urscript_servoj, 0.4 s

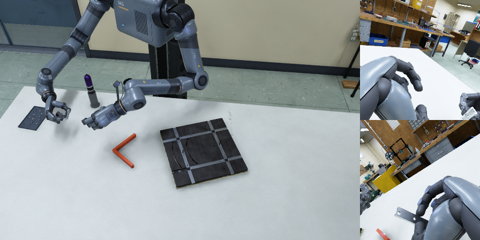R joints 22 28 -24 85 101 -45 9, 592 -20 111, -25 92 -29, 96 26 0, 2, tips 17 32 107, 25 56 108, 6 44 69, -13 41 62. L joints -1 25 -14 120 38 -44 51, 572 118 169, 22 -81 -55, -98 -20 -9, 12, tips 18 -27 107, 26 -66 109, 6 -44 75, -13 -40 67. Torso joints 655. Base. Camera 1050 944 1087, -55 -41 -73, -59 81 0
servoj([0.3889, 0.4951, -0.4265, 1.4819, 1.7714, -0.7857, 0.1612]) # right
rq_move(251) # right
set_thumb([0.017, 0.032, 0.107]) # right
set_index([0.025, 0.056, 0.108]) # right
set_middle([0.006, 0.044, 0.069]) # right
set_ring([-0.013, 0.041, 0.062]) # right
servoj([-0.0150, 0.4312, -0.2469, 2.0860, 0.6662, -0.7653, 0.8946]) # left
rq_move(224) # left
set_thumb([0.018, -0.027, 0.107]) # left
set_index([0.026, -0.066, 0.109]) # left
set_middle([0.006, -0.044, 0.075]) # left
set_ring([-0.013, -0.040, 0.067]) # left
set_torso([0.655])
set_base([0.000, 0.000, 0.0000])

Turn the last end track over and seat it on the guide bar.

servoj([0.2845, 0.4166, -0.3799, 1.5406, 1.7985, -0.6397, 0.1906]) # right
rq_move(255) # right
set_thumb([0.017, 0.034, 0.106]) # right
set_index([0.025, 0.054, 0.107]) # right
set_ring([-0.013, 0.041, 0.061]) # right
servoj([0.0479, 0.4810, -0.2170, 1.8744, 1.4929, -0.5904, 0.4663]) # left
set_thumb([0.018, -0.026, 0.107]) # left
set_base([0.000, 0.000, -0.0004])
